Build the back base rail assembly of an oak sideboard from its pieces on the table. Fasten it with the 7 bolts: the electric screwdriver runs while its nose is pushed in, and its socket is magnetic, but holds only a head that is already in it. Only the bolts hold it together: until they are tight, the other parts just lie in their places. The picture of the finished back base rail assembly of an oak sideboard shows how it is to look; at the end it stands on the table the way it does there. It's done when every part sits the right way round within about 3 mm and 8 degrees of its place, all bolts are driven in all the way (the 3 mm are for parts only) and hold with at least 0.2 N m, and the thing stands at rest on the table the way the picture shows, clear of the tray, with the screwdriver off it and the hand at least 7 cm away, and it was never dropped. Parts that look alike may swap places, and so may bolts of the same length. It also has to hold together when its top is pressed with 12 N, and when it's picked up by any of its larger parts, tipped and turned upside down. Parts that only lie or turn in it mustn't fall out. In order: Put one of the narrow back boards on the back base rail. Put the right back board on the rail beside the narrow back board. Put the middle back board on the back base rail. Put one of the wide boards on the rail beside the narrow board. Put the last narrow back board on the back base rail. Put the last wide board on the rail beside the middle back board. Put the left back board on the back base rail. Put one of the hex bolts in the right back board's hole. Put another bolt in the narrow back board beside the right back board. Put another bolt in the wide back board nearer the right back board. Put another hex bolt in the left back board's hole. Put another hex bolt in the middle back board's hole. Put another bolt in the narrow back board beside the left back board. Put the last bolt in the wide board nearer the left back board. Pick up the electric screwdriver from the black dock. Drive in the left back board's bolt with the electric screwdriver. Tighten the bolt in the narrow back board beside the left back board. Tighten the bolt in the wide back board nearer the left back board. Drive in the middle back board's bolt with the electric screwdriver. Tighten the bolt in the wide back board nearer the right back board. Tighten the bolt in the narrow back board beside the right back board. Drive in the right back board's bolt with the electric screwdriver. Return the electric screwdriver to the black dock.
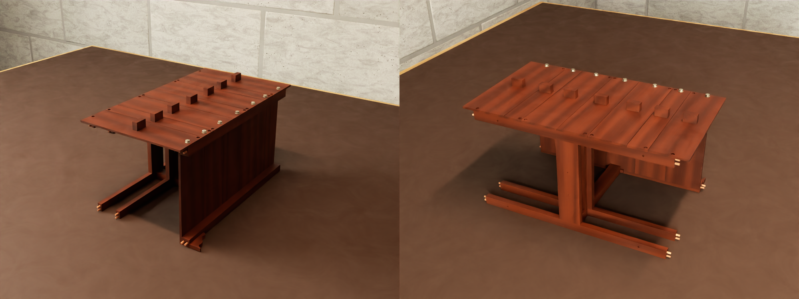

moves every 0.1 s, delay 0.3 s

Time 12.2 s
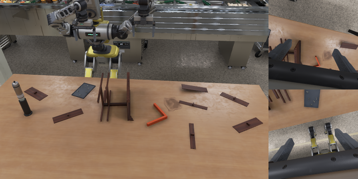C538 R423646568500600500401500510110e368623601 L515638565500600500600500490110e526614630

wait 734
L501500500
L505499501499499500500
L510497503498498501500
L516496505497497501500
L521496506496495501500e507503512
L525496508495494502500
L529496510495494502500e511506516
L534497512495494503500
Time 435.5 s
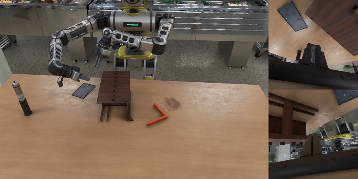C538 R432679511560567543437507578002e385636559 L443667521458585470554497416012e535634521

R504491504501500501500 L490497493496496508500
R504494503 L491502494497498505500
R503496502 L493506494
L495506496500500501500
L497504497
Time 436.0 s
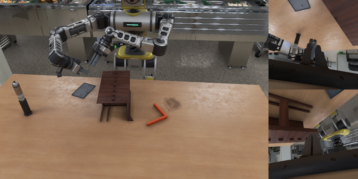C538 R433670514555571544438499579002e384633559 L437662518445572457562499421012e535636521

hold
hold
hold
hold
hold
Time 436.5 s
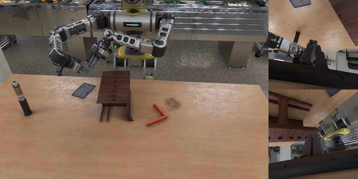C538 R433670514555570544438499579002e384633559 L436664516445571456562500422012e535637522

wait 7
L499501500
L497502499
L496504498
L497504497
L498504498
L498503499
L497503499
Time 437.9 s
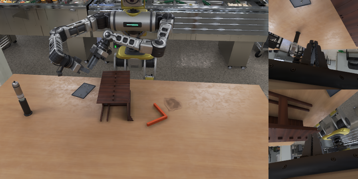C538 R433670514555570544438499579002e384633559 L434665515445571456562500422012e534638522

hold
hold
L501500500500500500488
hold
hold
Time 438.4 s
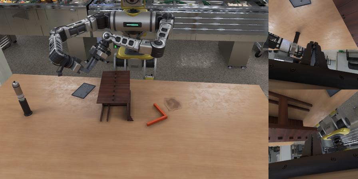C538 R433670514555570544438499579002e384633559 L433666515445571456562500421012e533638522

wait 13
R500500500500500500514
R500500500500500500507
hold
hold
R499501499 L500499500
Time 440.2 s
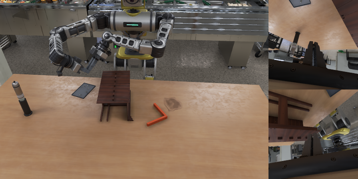C538 R433670514555570544438499579013e384633559 L433666515445571456562500421006e534638522

R497505497 L502497502
R494508496499499500500 L505495503
R494509497497497499500e500499499 L509495500501501499500
R495510499494493498500 L512496495501503497500e511492495
R495511502489488496500 L517497487501504494500
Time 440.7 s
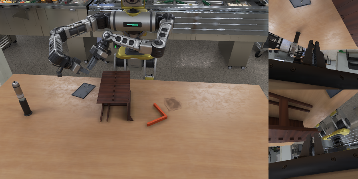C538 R432672513555571544438500578007e385634559 L434665515444571456562500421006e534638522

R496512506484483494500 L523500480502506492500
R497514510480478493500 L529504474502508490500
R497514511479474493500 L533505469503509488500
R497513511479473493500 L535505467503509488500
R498513510479472493500 L535506467503509488500
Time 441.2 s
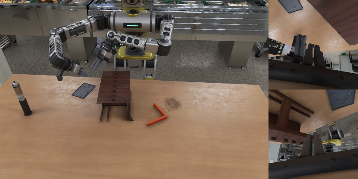C538 R429678515551576541421523556007e382635562 L445665507450578463554495416006e544634519

R498514511479471493500 L535507467504510488500
R498513510480471494500 L534507467504511488500
R498513510481470495500e494499512 L534506467504511489500
R498512511482470495500 L535505468504510489500
R497512511483469495500 L535505469505511489500
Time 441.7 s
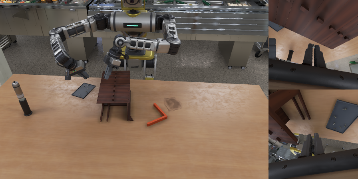C538 R428685521541585533411545495007e379638570 L465668489463590478535492407006e554632518

R496513511483469496500 L534506469505511490500
R497514510484468497500 L532506469504511491500e492491500
R498513510485468498500e496499511 L530507472504510492500
R498514511485468498500 L524511479503507493500
R498514511486467498500 L516514486502505495500
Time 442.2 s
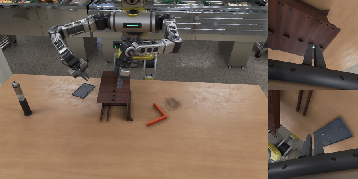C538 R427693527531592526436540434007e376637576 L484671472478597493514496401006e553629518

R497512511487467499500 L508512492501503497500
R497513511488467500500 L503514497
R497513510488466500500 L500511498
R498513510489466501500 L500506499
R498513511490466502500 L500502500
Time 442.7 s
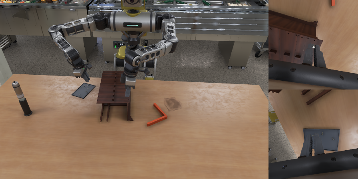C538 R425700533520596517491519402007e374638582 L491678465485599499506500400006e549630518

R498513511491465502500
R497512511492465503500
R497512511492466503500
R498512510493467503500
R497512509494470504500
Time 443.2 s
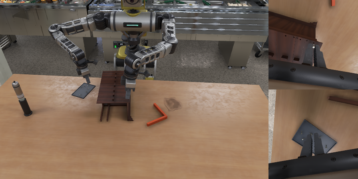C538 R424707539509599508553502415007e372638587 L491680465485599499506500400006e549631518

R498512507496476504500
R499512505498483503500
R499512503499490501500
R499510501499496500500
R500507500
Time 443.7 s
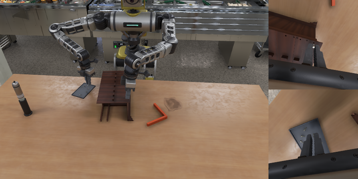C538 R423714543500600501587500451007e372639590 L491680465485599499506500400006e549631518

R501504500e500498497
R500502500
hold
hold
hold
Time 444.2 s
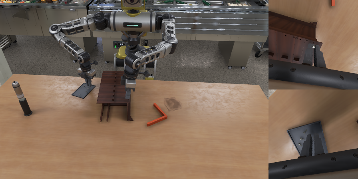C538 R422717543500600500589500455007e372639589 L491680465485599499506500400006e549631518

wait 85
R500501499 L500501500
R499503498 L500503500500500501500
R499505498 L500504500500500502500
R499508498 L500504500
R500509499 L499503501e502498500
R500508500 L500502500
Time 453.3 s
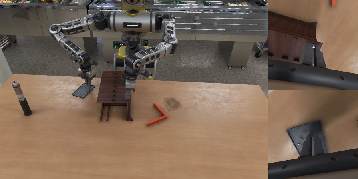C538 R422718543500600500589500454007e372639589 L491680465484599499506500400006e549632518

R500505500
hold
R500502499500500500493 L500501500
L500501501
L500501501
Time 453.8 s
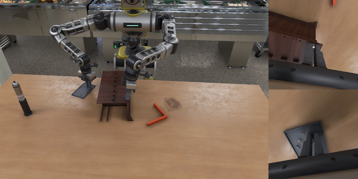C538 R422721542500600500589500454007e373641588 L491681465483599499506500400006e550631518

hold
L500502500
L500504500
L500505500
hold
R500502500
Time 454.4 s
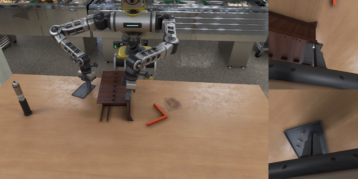C538 R422721542500600500589500454002e373641588 L491681465483599498506500400006e550631518

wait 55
L500500500500500500514
R500498500 L500500500500500500507
R500492500
R500486499500503500500
R500485498501506499500
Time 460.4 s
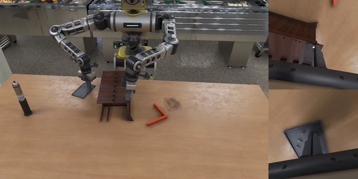C538 R422721542500600500589500454002e373641588 L491683465483599499506500400006e550632518

R500486496502512498500
R501486494504520498500
R502486493505526497500 L500497500
R503486491506531496500 L500491500
R503486490507534496500 L497486502499499501500
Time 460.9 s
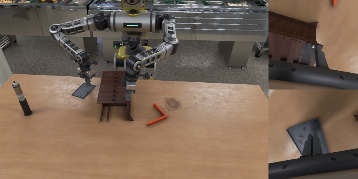C538 R422714541502600502582500442002e372639588 L491683465483599499506500400013e550632518

R504487490508534497500 L494483504499498502503
R504487490509534498500 L489481510498496503500
R503487490510534498500e502497491 L484477517497494505500
R503487490510534498500 L478474523496492507500
R502486489511534499500 L472472527495490508500
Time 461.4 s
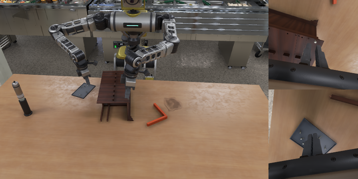C538 R424707536512599511534506406002e373639585 L490676467481598497508499400013e552629518

R502486490512533500500 L470472530495490509496
R503486490513533501500 L470472530496489510500
R503486490513533501500 L471474531496489510500
R503486490514533502500 L470478533496490510500
R502487491515532503500 L469486534496490510500
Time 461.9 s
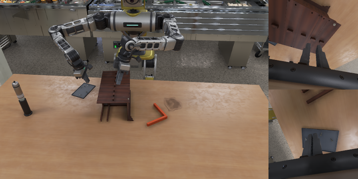C538 R426699531524595520472527408002e375638579 L476661481469594484526492404012e557625518

R503487490516532503500 L468494534497490511500
R503486489516532503500e504496488 L467503534497490512500e486503500
R502486489517531504500 L466510534497491512500
R502486489518530505500 L466512534497491511500
R503486489518530505500 L467512534498491511500
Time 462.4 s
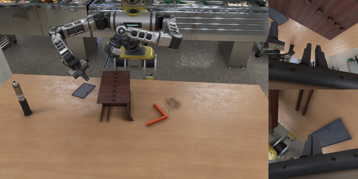C538 R427691525534590528425544452002e377638573 L459653499456584469546492411012e552625518

R503486489519529505500 L471511529498493510500
R503486490520529506500 L476511520499495508500
R503486490521528507500 L481511511499497505500
R502485489521528507500 L487510503500498503500
R502486490521527508500 L493507498500499501500
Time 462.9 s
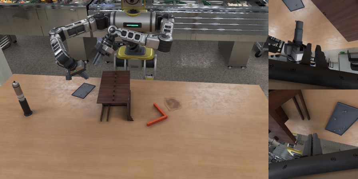C538 R429683519544582536410542516002e380637566 L441659516446573458560498420012e539631520

R503486492521525508500e506493489 L496505497
R504486494518521507500 L498503499
R505486496514516505500 L499501499
R505489499509510503500
R506491502505505501500 L500500500
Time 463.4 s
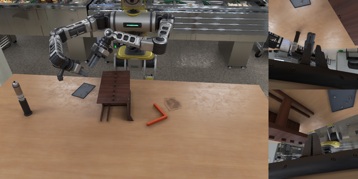C538 R430675514553574543428512569002e384634560 L436664517445571456562499421012e535633521

R505494503502502501500
R503496503
R502498501
R501499500
hold
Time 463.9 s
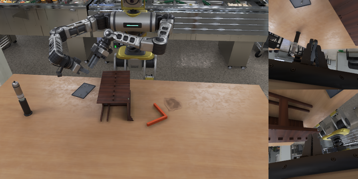C538 R433670514555571544438499578002e384633560 L436664516445571456562499421012e535633521

hold
hold
hold
hold
hold
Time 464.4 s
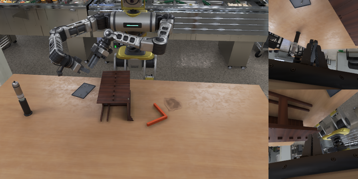C538 R433670514555571544438500578002e384633560 L436664516445571456562499421012e535633521

hold
hold
hold
hold
hold
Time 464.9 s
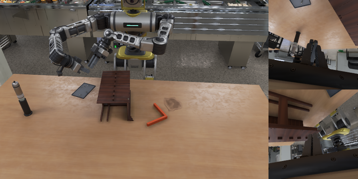C538 R433670514555571544438500578002e384633560 L436664516445571456562499421012e535633521

hold
L499502499
L497505497
L496505497
L497504498
L498503498
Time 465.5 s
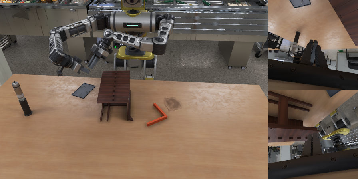C538 R433670514555571544438500578002e384633560 L435665516445571456562500421012e535634521

L498503498
hold
hold
L500500500500500500488
hold
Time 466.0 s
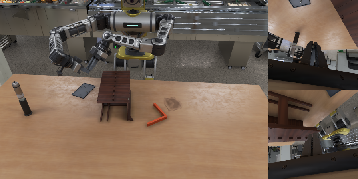C538 R433670514555571544438500578002e384633560 L434666515445571456562499421012e534635522

hold
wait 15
R500500500500500500514
R500500500500500500507
hold
R497503498 L502498501
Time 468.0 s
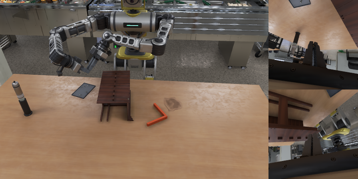C538 R433670514555571544438500578003e384633560 L434666515445571456562499421006e534635522

R494507496 L504495503
R493510496498498499500 L507495501500501499500
R493511497495495498500 L511497497501502497500
R493513499491490498500 L519499490502504495500e518492495
R493514501486485497500 L526501483502506492500
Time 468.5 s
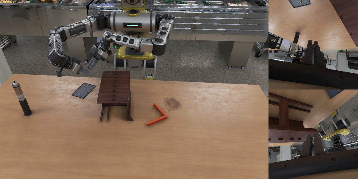C538 R432672513555571544438500578007e384634559 L435665515445571456562499421006e535634521

R494515503481480496500 L532504476503509489500
R493517505479476495500 L536507472503510487500
R493517506479473495500 L539507469504511487500
R494518505479472496500 L540506469504512487500
R493517504479472497500 L540505469504512487500
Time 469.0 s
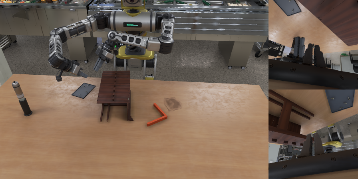C538 R428679514549578539420522556007e383636562 L448666507451580465552494415006e548630518

R492517505480471497500 L540505470505512487500
R492517505482470497500 L540506471505512488500
R494518505483470498500e495500510 L540506472505513488500
R494518505483470499500 L538506472505513489500
R493517504484469500500 L535506474505512490500
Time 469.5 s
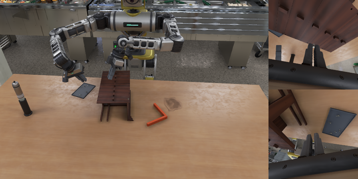C538 R424689516536588530408539495007e379638568 L471669490466592482530493405006e559629518

R492517504485468501500 L529509479504509492500
R492516505486468501500 L522512483503507494500
R492516506487468502500 L513515490502504496500
R493517506488467503500 L506514495501502498500
R494517505489467504500 L502511498
